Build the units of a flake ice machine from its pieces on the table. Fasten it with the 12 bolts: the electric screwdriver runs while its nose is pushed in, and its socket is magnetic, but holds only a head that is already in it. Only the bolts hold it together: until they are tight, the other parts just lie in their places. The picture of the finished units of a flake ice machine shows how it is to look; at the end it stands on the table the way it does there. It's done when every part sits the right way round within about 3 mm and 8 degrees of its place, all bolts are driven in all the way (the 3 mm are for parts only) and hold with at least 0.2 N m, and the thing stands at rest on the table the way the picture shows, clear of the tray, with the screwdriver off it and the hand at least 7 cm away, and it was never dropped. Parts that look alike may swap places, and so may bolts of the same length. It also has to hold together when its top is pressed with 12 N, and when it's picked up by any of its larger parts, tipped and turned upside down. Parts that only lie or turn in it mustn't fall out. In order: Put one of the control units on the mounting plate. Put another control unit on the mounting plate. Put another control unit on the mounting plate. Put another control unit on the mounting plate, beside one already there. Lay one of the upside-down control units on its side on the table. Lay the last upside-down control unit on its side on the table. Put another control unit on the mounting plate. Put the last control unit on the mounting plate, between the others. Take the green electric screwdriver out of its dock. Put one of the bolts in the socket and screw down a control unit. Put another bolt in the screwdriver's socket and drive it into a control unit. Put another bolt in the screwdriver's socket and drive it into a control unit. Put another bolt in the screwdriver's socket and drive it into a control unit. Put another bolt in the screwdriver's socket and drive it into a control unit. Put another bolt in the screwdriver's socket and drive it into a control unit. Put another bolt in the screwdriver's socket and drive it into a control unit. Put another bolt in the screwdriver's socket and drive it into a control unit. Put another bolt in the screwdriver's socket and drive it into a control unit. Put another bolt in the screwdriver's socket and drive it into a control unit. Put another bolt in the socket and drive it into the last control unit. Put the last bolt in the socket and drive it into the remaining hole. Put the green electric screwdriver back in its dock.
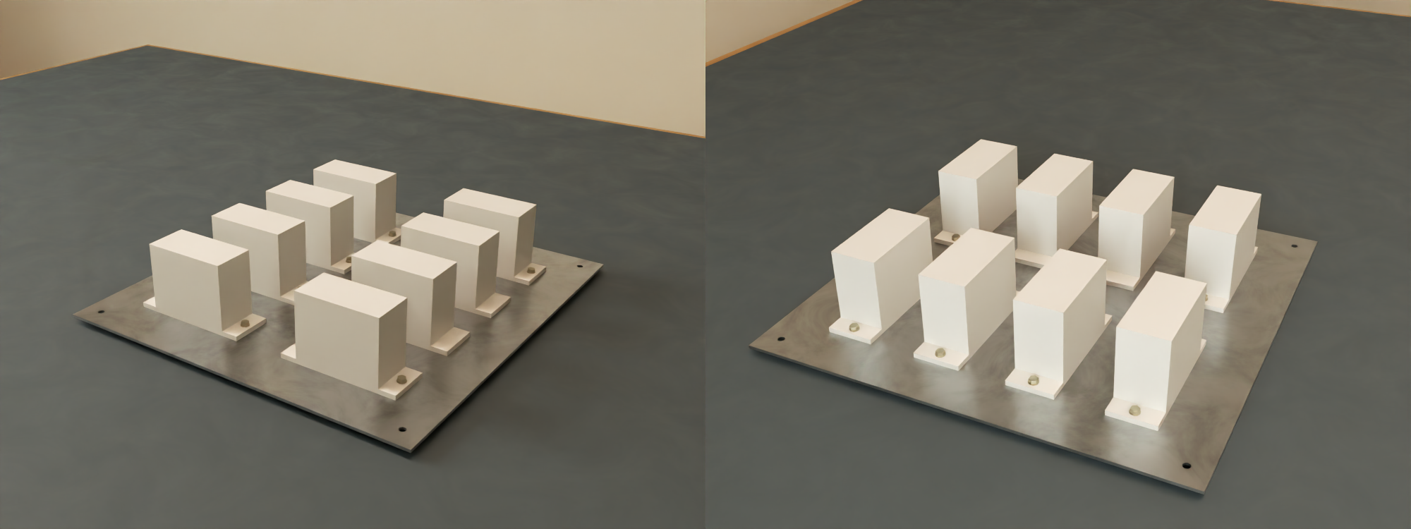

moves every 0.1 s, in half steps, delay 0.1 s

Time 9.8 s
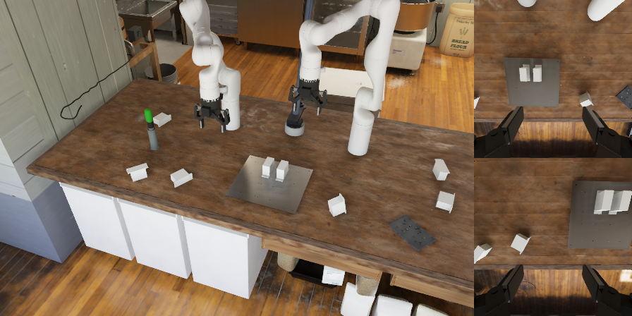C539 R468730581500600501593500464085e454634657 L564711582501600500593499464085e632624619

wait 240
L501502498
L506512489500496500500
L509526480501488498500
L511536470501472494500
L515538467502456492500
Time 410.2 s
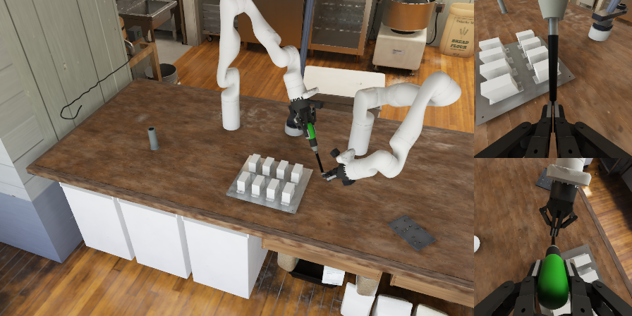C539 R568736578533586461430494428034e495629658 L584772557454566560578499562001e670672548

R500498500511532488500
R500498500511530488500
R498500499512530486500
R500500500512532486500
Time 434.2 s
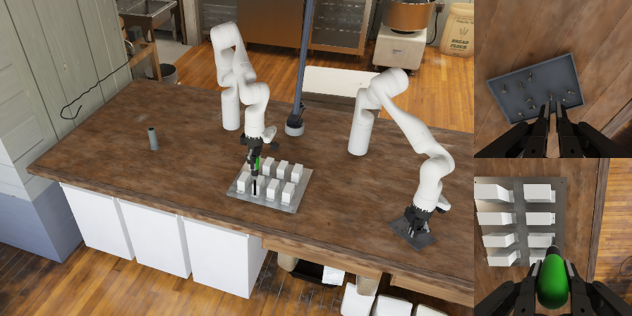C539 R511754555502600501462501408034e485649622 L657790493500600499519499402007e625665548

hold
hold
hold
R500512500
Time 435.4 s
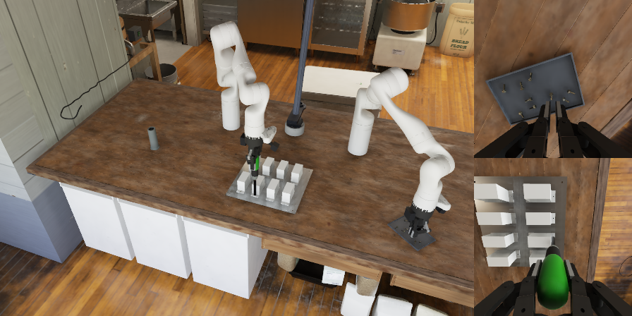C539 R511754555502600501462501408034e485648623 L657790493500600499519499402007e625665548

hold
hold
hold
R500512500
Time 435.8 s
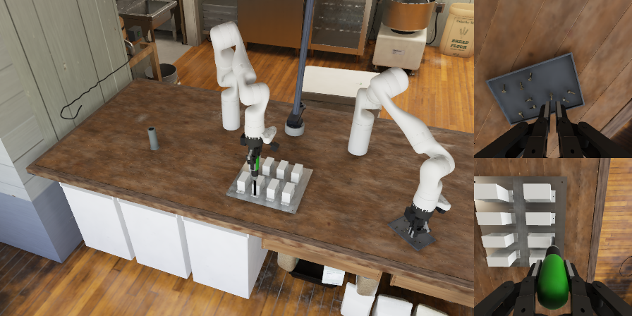C539 R511754555502600501462501408034e485649622 L657790493500600499519499402007e625665548

hold
hold
hold
hold
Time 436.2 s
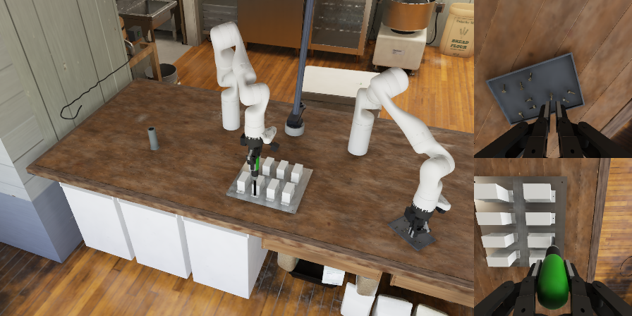C539 R511754555502600501462501408034e485649622 L657790493500600499519499402007e625665548

R500512500
hold
hold
hold
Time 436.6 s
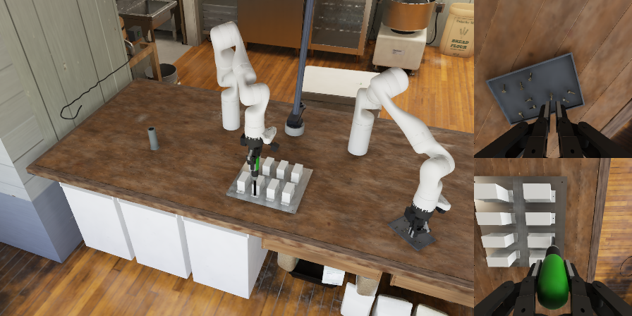C539 R511755555501600501462501408034e485649622 L657790493500600499519499402007e625665548

R500512500
hold
hold
hold
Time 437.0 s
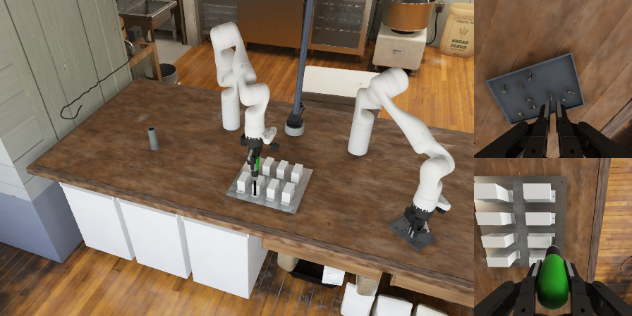C539 R511755555501600501462501408034e485649622 L657790493500600499519499402007e625665548

L500504500500502500500
R499512502 L497508501
L498512504500504500500
R500512500 L498512504500504500500
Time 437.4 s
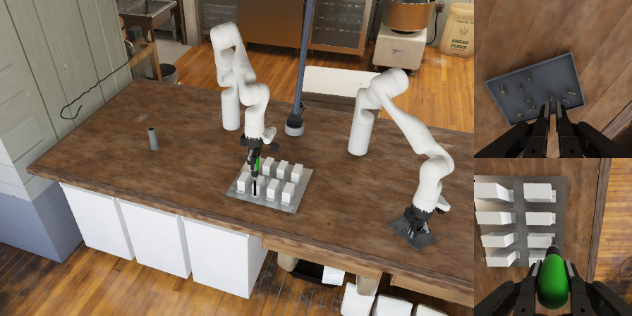C539 R511755555502600500462501407034e485649623 L657792493500600499518499402007e625666548

L500512504500504500500
L499514502
L500512500
L500508500
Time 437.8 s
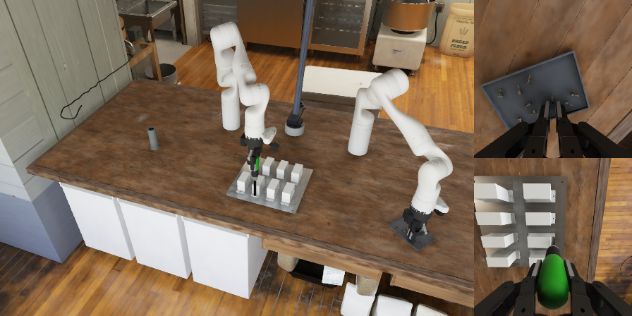C539 R511755555502600501462501407034e485649622 L657794493500600499516499401007e625667547

L500504500
L499504502
L499504502
hold
L499506502500500500495
hold
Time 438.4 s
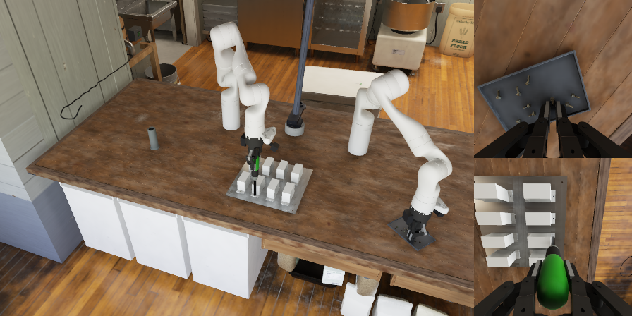C539 R511755555502600501462501408034e485649622 L657795493500600499516499401008e625667547

hold
L499506502502500501490
L498500499
hold
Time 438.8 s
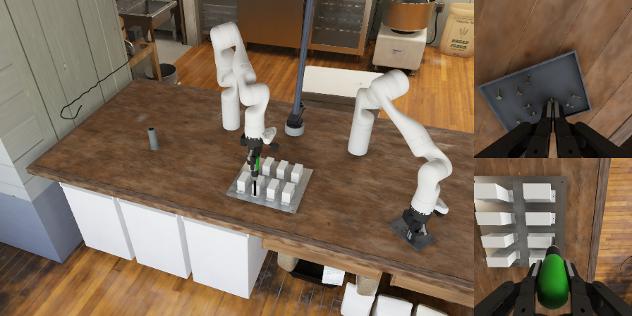C539 R511755555502600501462501408034e485649622 L657795493500600499516499401001e625667547

L498506499
hold
hold
hold
L500504500
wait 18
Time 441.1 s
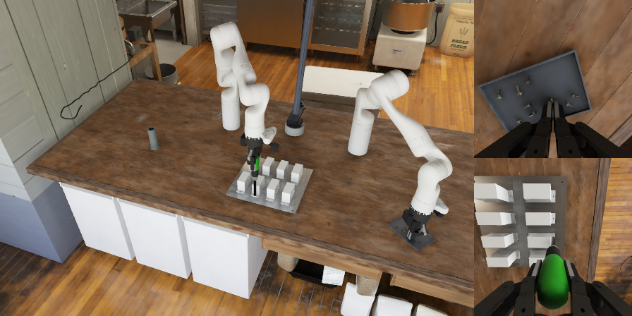C539 R511755555502600501462501408034e485649622 L656795493500600499516499401001e625667547

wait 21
R500510500 L500502500
R500498500 L500490500
R500482500 L495474504500502500500
R500458500 L481454515500508500500
R501432503 L463452530504520502500
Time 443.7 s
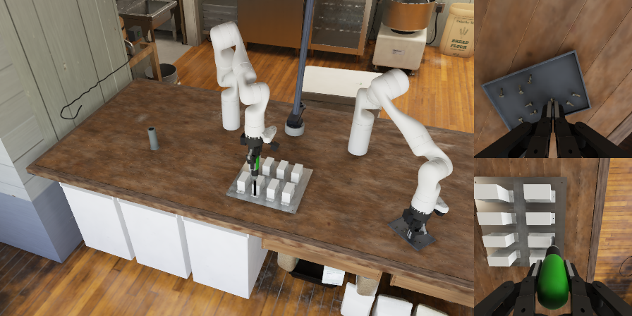C539 R511753555502600500462501408034e485648624 L656791494500600499515499401001e625663550

R503416499 L454466539506538506500
R505428503 L457480538507554508500
R519440508 L462490534508560511500
R537454515496500498500 L467490528508560511500
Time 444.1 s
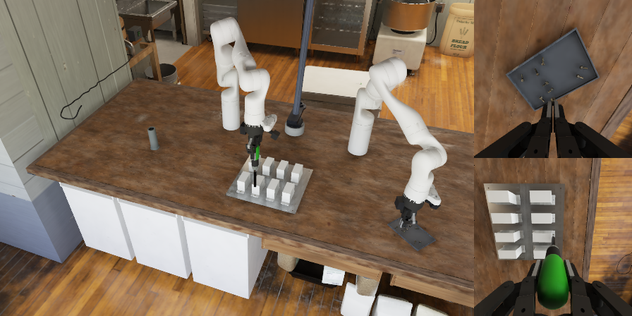C539 R511738555502600500462501408034e486645627 L647785501496600503484503401001e625657555

R561474526492500494500 L471492525507560513500
R573486532485500490500 L474492523506560514500
R584494538481500485500 L474494523505560516500
R586494539478500482500 L474494523505560516500
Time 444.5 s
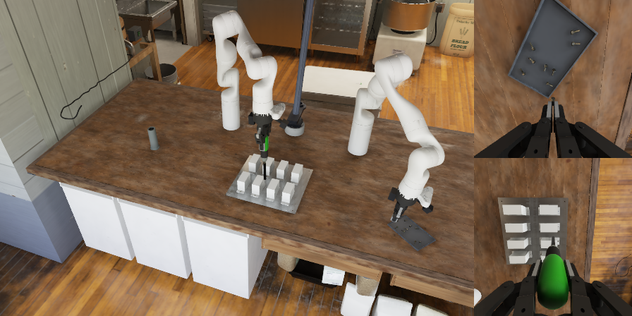C539 R524734561507600493462496408034e488638637 L641783506490599511444504418001e631655556

R584492538476500481500 L474494520502558517500
R583494540478500482500 L474494520501558519500
R585494541478500482500 L474496520501558519500
R581492539478500482500 L475496521500558521500
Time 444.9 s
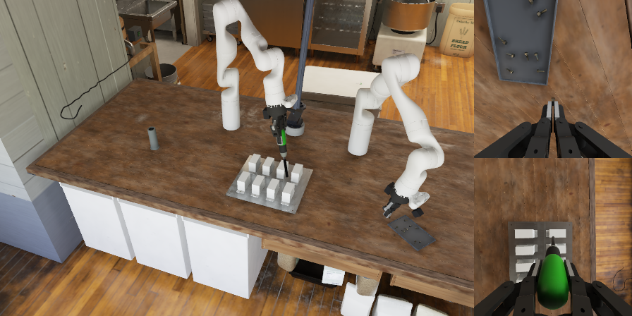C539 R542733569520595477461487409034e489631650 L635782510484597518414496449001e636655555

R579492535478500482500 L475496521499556522500
R579496535479500484500 L474496523499556522500
R567498531485500490500 L473494522497556523500
R554498526490500493500 L473494524497556523500
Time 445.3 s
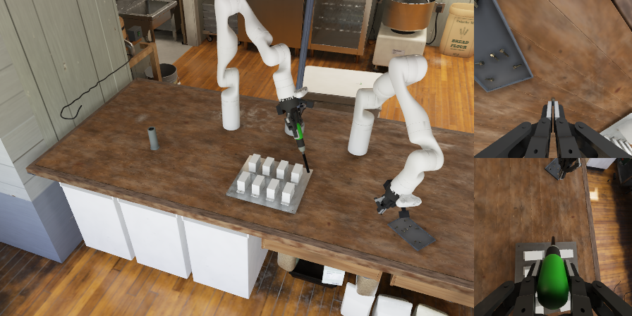C539 R559733576530588464458478412034e491628659 L629781515479594526402481488001e642656555

R538496518496500495500 L475494525496554525500
R526498514 L473496524496554525500
R513496505 L474494523495554527500
L475494521494554528500
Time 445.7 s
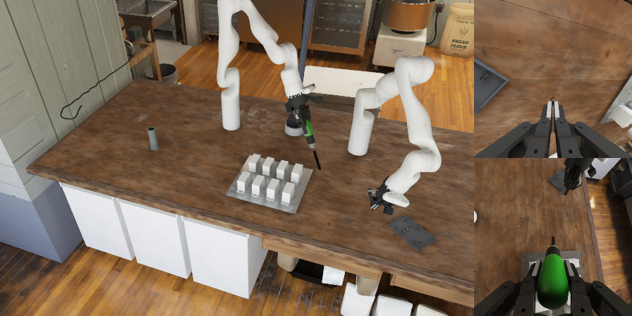C539 R566733580532586461458476412034e493628661 L624780520474591532410465527001e647656555

L475494521494552528500
L473496522493552530500
R500500500498500499500 L473494522493552530500
L475492521492552532500
